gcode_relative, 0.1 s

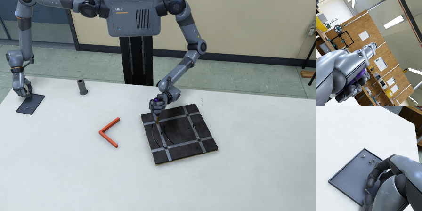R 265 -619 18, -1 24 -97, 99 -14 -4, 2, tips 18 33 107, 25 60 109, 6 44 75, -13 41 66. L 547 41 194, 25 -93 25, -93 -31 -22, 0, tips 69 -94 79, 25 -47 84, 6 -35 72, -13 -37 72. Base. Camera 1411 43 1087, -69 5 -73, 7 100 0

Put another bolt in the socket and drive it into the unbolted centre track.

T2 G91 G1 X-0.4 Y0.0 Z-1.9
